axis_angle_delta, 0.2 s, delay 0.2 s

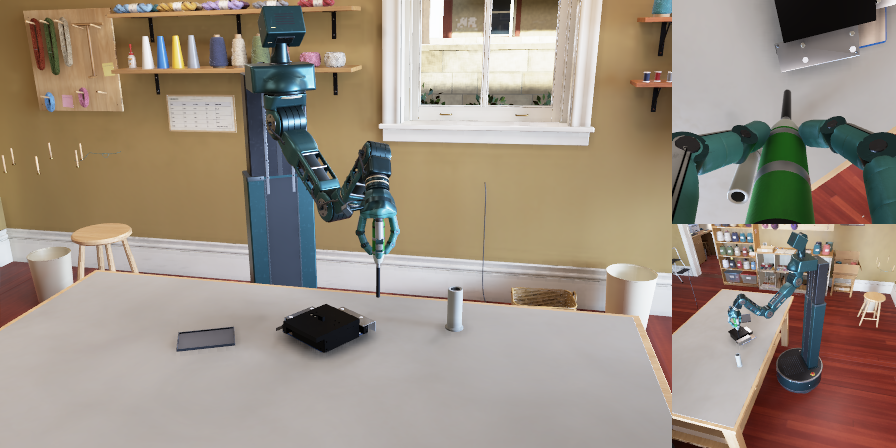R 603 117 994, 2 0 -100, -96 28 -2, 24, tips 0 -20 152, 18 11 152, -18 10 152. Base. Camera 2024 -388 1548, -92 25 -30, 28 96 -3

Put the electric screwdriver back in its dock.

position: 1.8 9.8 2.0; rotation: 0.06 -0.01 1.00 13.0; gripper: 0.9; thumb: 0.2 2.8 -1.6; index: -2.7 -2.7 -2.3; middle: 2.5 -1.6 -1.7
base: 0.0 0.0 0.0
